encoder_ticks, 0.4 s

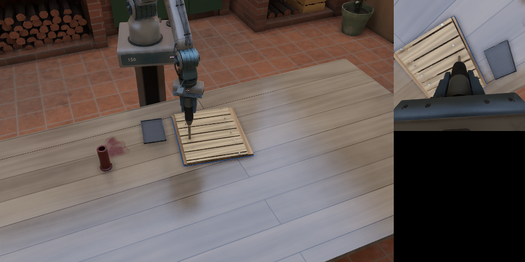R joints -19 40 -3 103 3 37 32, 550 156 179, 0 1 -100, -30 -95 -1, 34. Torso joints 604. Base. Camera 1711 56 1097, -74 8 -66, 12 99 0
1827,2507,2019,3218,2086,2467,2414,34,604,0,0,2048

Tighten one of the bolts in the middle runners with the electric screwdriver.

1823,2516,2016,3218,2084,2461,2418,24,604,0,0,2048
